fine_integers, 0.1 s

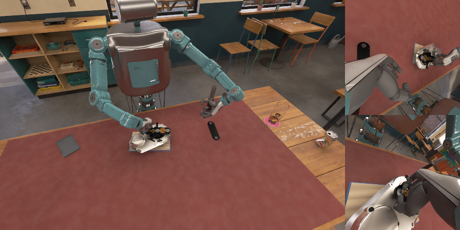R 456 -64 68, 5 6 -100, -57 82 2, 11, tips 18 29 107, 18 65 108, 7 45 63. L 462 271 185, -64 -74 -18, -47 20 86, 21, tips 17 -22 106, 17 -72 108, 6 -44 74. Base. Camera 1103 -105 850, -67 21 -71, 29 96 1
45576,-6383,6779,-9193,29396,599,1063,1764,2912,10666,1754,6458,10777,657,4492,6293,46183,27125,18507,14391,-10015,-1539,2088,1670,-2208,10627,1684,-7204,10766,601,-4389,7399,0,0,0

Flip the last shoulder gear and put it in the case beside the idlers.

45587,-6395,6703,-9190,29390,600,1227,1770,2818,10665,1761,6609,10778,656,4487,6330,46194,27120,18501,14392,-10014,-1542,2076,1662,-2189,10626,1682,-7210,10760,603,-4390,7411,0,-26,0
